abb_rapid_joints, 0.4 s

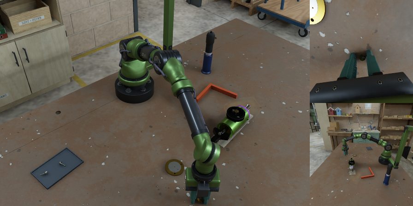R joints 14 64 -9 49 -13 79 -2, 558 -178 12, 0 0 -100, 67 74 0, 27. Camera 884 -635 871, -58 49 -65, 65 76 0
MoveAbsJ [13.8,64.2,-9.5,49.5,-13.1,79.1,-2.0], vmax, fine, tool0;
g_MoveTo 27.2;

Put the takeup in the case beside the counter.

MoveAbsJ [9.2,60.3,-12.1,54.1,-16.7,74.6,-0.9], vmax, fine, tool0;
g_MoveTo 9.2;
